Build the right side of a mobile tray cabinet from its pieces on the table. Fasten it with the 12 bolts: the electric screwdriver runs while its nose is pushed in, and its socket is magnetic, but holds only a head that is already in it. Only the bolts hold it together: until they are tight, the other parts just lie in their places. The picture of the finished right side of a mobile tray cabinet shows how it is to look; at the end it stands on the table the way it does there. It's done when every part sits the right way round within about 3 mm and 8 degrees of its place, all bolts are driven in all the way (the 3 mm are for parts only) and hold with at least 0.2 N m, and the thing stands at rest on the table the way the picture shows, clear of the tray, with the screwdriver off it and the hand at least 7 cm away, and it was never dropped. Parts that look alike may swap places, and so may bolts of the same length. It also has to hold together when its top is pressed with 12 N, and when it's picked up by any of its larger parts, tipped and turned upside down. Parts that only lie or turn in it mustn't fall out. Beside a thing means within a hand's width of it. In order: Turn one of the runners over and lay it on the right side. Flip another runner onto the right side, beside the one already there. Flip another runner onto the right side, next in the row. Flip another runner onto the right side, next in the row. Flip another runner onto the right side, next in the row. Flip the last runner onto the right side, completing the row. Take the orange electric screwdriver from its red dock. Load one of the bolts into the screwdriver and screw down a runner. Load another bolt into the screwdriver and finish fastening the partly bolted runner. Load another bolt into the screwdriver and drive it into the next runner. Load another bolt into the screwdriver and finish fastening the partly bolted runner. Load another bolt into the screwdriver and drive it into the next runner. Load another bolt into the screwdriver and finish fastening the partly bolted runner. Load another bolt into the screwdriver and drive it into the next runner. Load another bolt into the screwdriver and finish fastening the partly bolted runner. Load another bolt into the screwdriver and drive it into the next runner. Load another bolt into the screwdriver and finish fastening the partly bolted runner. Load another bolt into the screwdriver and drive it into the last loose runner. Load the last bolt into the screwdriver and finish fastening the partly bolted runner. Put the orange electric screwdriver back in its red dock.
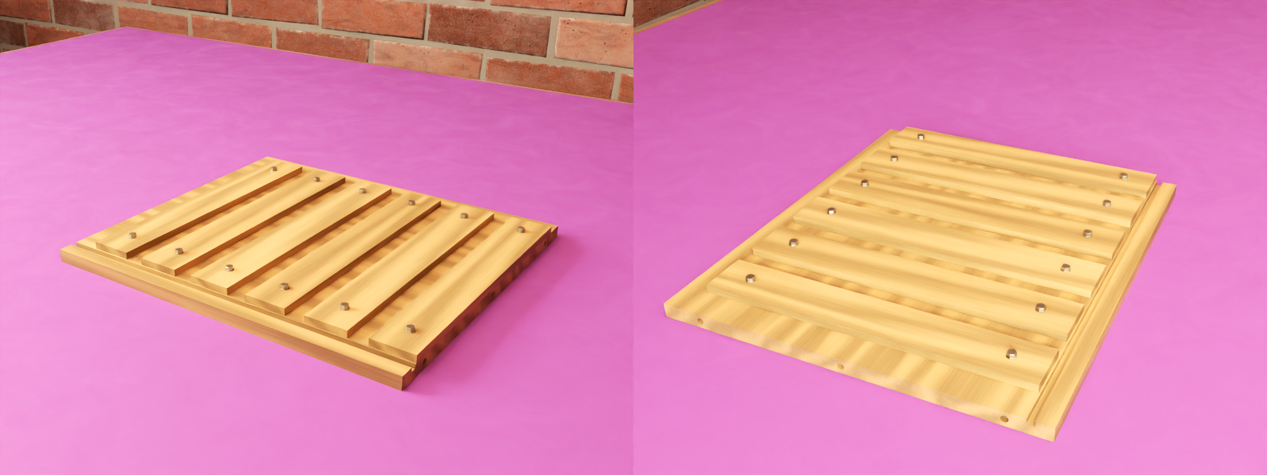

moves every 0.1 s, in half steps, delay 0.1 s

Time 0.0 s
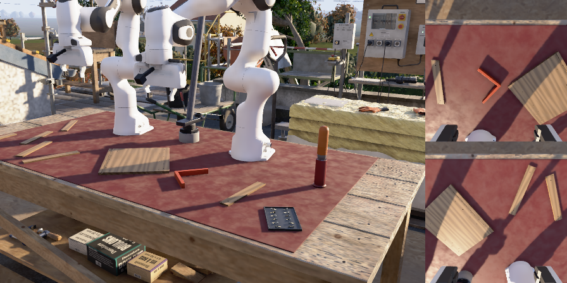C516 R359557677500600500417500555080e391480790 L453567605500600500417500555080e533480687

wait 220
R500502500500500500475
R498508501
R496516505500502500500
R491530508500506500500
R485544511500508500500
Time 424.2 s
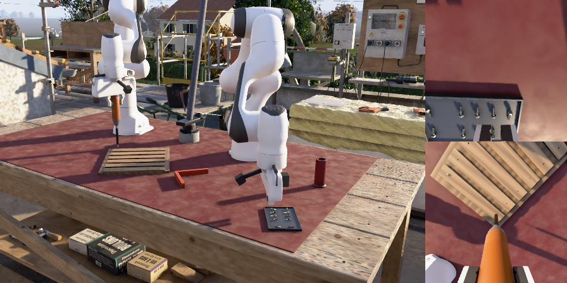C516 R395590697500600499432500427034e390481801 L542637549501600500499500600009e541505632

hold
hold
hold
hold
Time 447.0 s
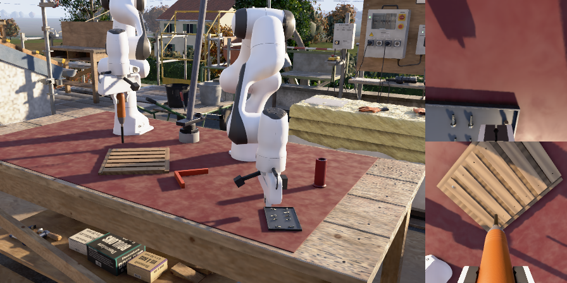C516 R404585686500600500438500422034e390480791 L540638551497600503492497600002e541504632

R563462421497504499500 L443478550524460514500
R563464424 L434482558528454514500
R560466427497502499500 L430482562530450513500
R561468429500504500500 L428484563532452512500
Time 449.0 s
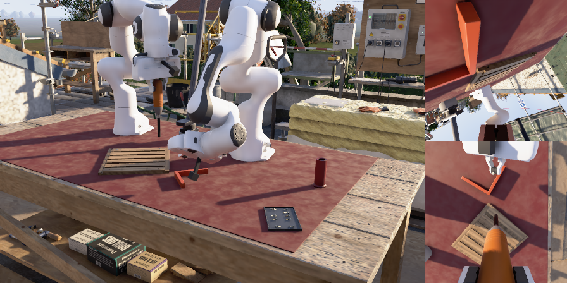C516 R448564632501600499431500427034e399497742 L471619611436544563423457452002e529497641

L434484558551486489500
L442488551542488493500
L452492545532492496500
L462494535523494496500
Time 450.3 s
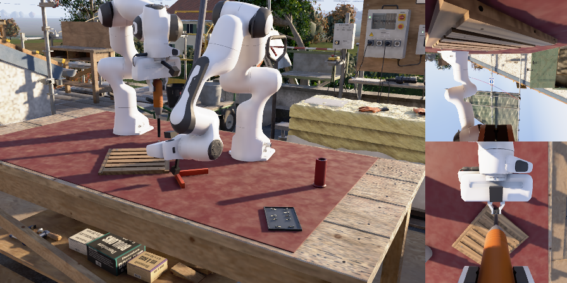C516 R448564632501600500431500428034e399497742 L448615632428515568431499428002e523501638

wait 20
R500500500
R498504501
R497508499
R497510499
R498512501 L500498500
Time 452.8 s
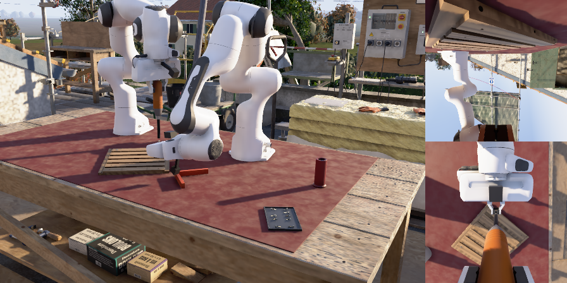C516 R448565632501600500431500428034e399497742 L448615632428515568431499428002e523501638

R498510501
R500508500
R500508500
R500512500
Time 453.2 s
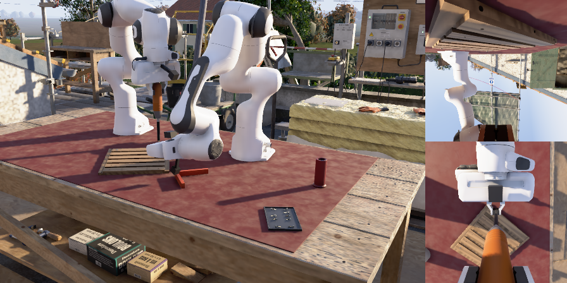C516 R447567632501600500431500428034e399497741 L448615632428515568431500428002e523500638

R500516500
R500516500
R500514500
R500512500
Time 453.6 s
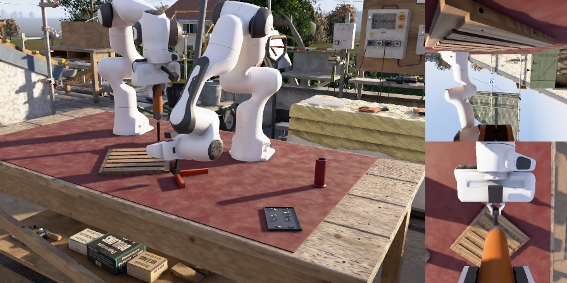C516 R448568632501600500431500428034e399497741 L448615632428515568431500428002e523501638

hold
R498504501500488500500
R498500501500474500500
R500500500498476501500
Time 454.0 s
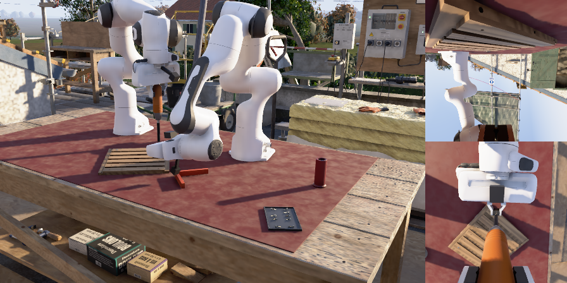C516 R447568632501600500436501423034e399497741 L448615632428515568431500428002e523501638

R501502502
hold
hold
hold
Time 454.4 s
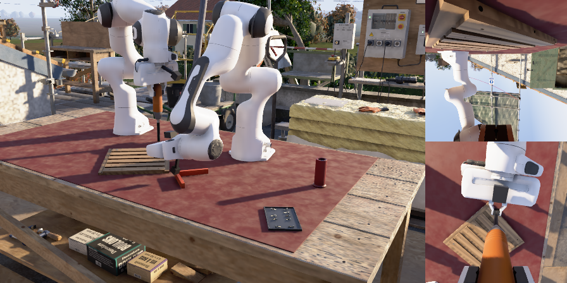C516 R447568632501600500442500419034e399497741 L448615632428515568431500428001e523501638

hold
hold
hold
hold
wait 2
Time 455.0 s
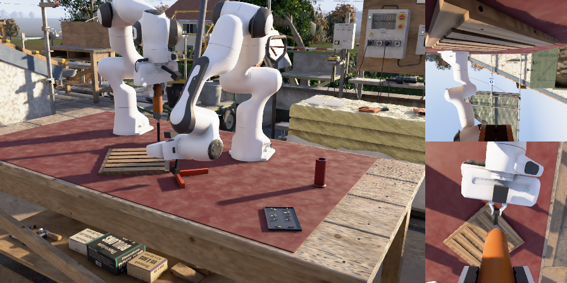C516 R447568632501600500442500419034e399497741 L448615632428515568431500428001e523501638

hold
hold
hold
hold
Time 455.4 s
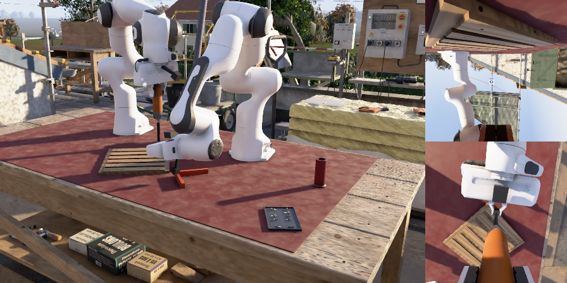C516 R447568632501600500442500419034e399497741 L448615632428515568431500428001e523501638

hold
R501504497498500501500 L501500502
hold
hold
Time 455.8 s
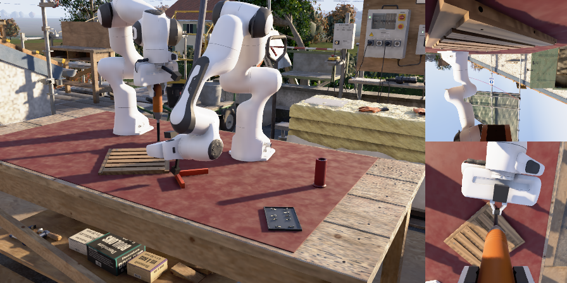C516 R447568632501600501442501419034e399497741 L448615632428515568431499428000e523501638

R500502500
hold
hold
hold
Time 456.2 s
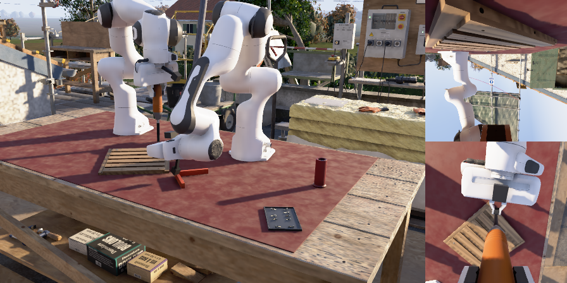C516 R447568632500600501442501419034e399497741 L448615632428515568431500428000e523501638

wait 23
L498498501500500500514
L498498501500500500509
hold
hold
hold
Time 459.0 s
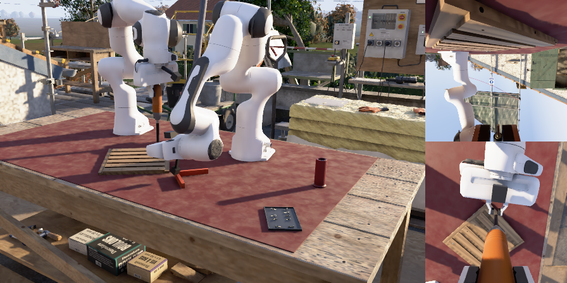C516 R447568632500600500442500419034e399497741 L448615633428515568431500428008e523501638

hold
R500494500 L502498499
R502482499 L504496495
R502476499 L510496490
R500478500 L516498484
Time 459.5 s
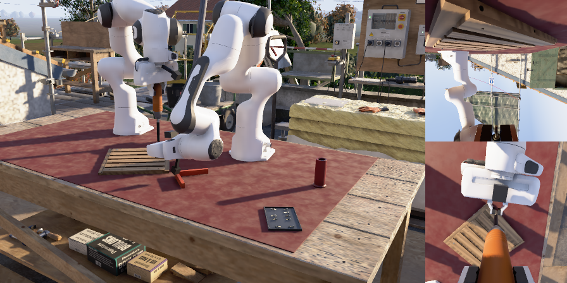C516 R448567632500600500442500419034e399497741 L448614632428515568431500428008e523500638

R496490505 L526498476496500500500
R486496512 L535498469489502501500
R477500520500502500500 L545500461481504504505
R467502530 L551504455473506506500
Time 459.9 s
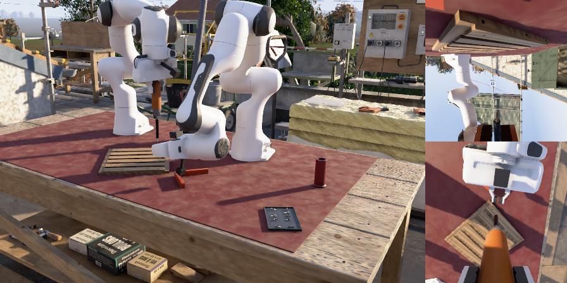C516 R446565634501600500442500419034e398496743 L454614626429518568430495428008e525500638

R456510543500504500500 L558508449465508508500
R446514555500504500500 L564512443457512508500
R437520563500506500500 L570514440450516510497
R433522568 L572516437446520510500
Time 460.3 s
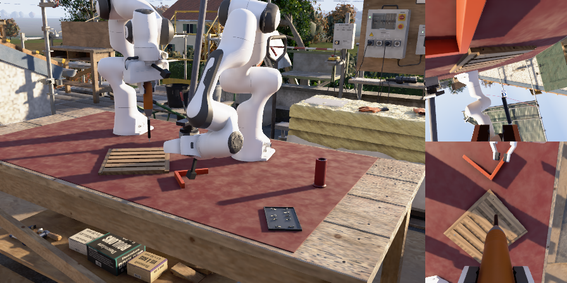C516 R436568644501600499440500420034e395489752 L467616615432533566427471438013e529498640

R431524569503506501500 L574516436445522508500
R432526570503506501500 L576518435445524508507
R430526571501506502500 L576518435447526507500
R427526575500506500500 L574518436447530504514
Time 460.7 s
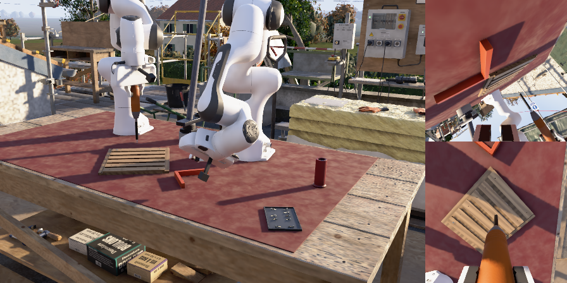C516 R421574659501600499436500423034e392483767 L483620601440553559422446469010e532496641

R425526574502506499500 L572516437449530503500
R428528572502504499500 L570514438451532502486
R435528564501504502500 L570514438453534501500
R445528556501504502500 L572514437454536500500
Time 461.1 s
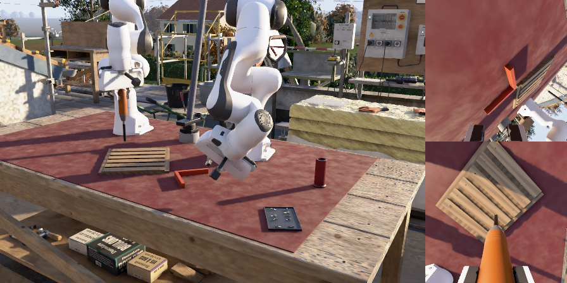C516 R406580674502600499434500425034e391481782 L499623588450572549421439509021e535496642

R455528546501504502500 L576516435456538499500
R465528536 L576516435457542497500
R477526524502502499500 L576516435458544494500
R486522512 L577514436459544493500
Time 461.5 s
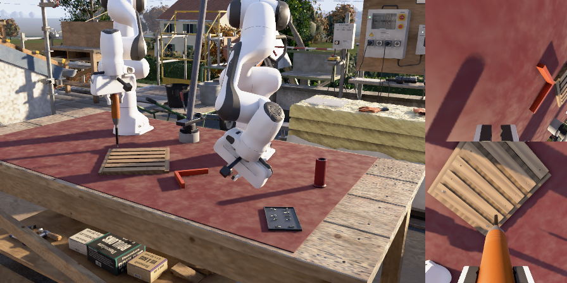C516 R397587683501600499432500427034e391480789 L515626574464586536430449550009e537497640

R494516506501502502500 L575514437461546492500
R499510503 L576514435465548490500
R501506502 L577514434465548487500
R500502500 L577514434467548486500e520518482
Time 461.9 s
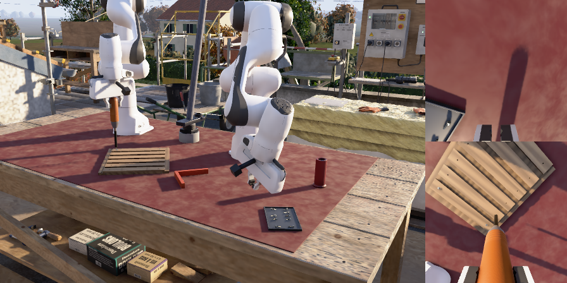C516 R396590685500600499431500428034e391480788 L532628560479595522452471583009e540499638

L570516438471548484500
L564522443475544484500
L551524453479536487500
L544524464485526490500
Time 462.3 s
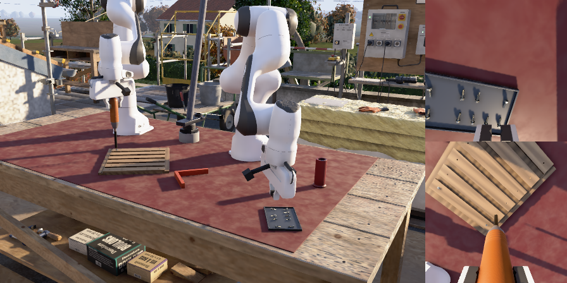C516 R395591685500600499431500428034e391480788 L546632547494600506482493598009e543503633

L529524474489520492500
L518524483493512495500
L509520491495506496500
L503514496
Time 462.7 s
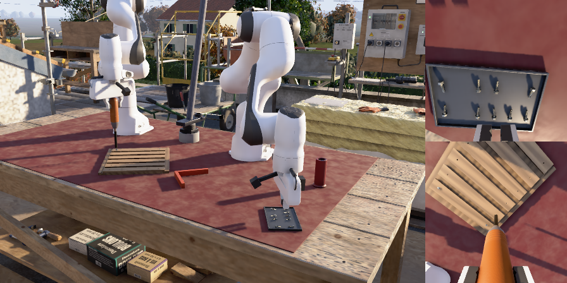C516 R396591685500600500431500428034e391480788 L552637543499600500495500600009e545508629

L499508498
hold
L500502500
hold
hold
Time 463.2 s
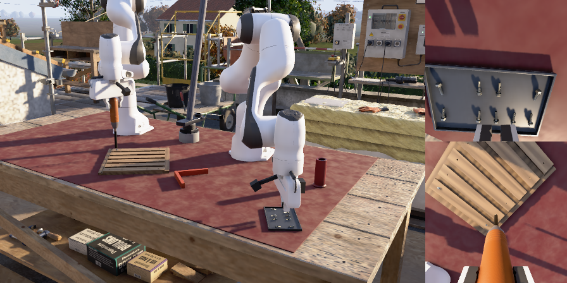C516 R396591685500600500431500428034e391480788 L552638542500600499495501600009e545509628

hold
hold
hold
hold
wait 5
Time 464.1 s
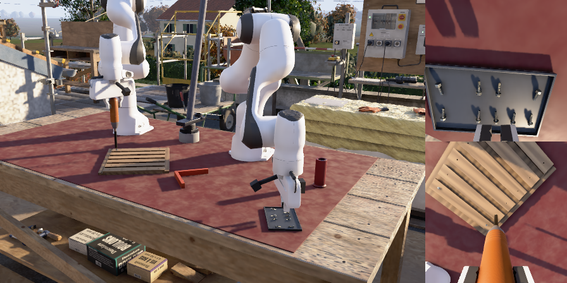C516 R395591685500600500431500428034e391480788 L552638542500600499495501600009e545509628

hold
hold
hold
hold
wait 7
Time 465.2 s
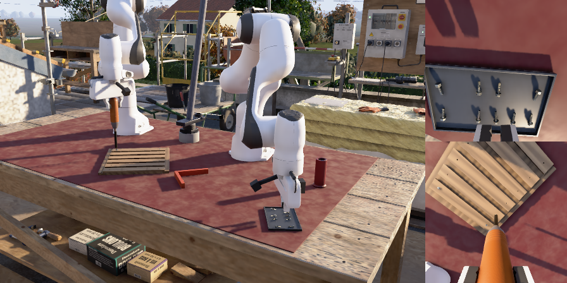C516 R395591685500600500431500428034e391480788 L552638542500600499495501600009e545509628

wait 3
L500502500
R500500500 L500506500
R498504501 L500510500
R497508504 L500514500
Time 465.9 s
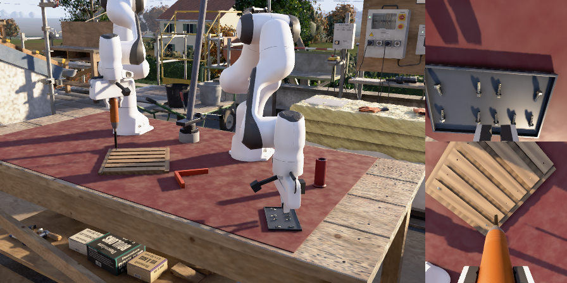C516 R395591685500600500431500428034e391480788 L552639542500600499495501600009e545509628

R497508504 L500516500
R497510502 L500518500
R498510501 L500516500
R498508501 L501514502
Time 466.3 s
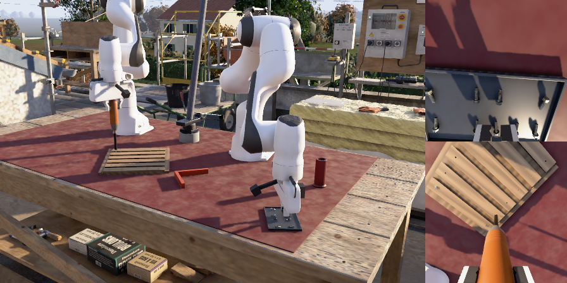C516 R395593685500600500431500428034e390480787 L553643542500600499495501600009e545511626

R500504500 L500508500
R500504500 L500504500
L500502500
hold
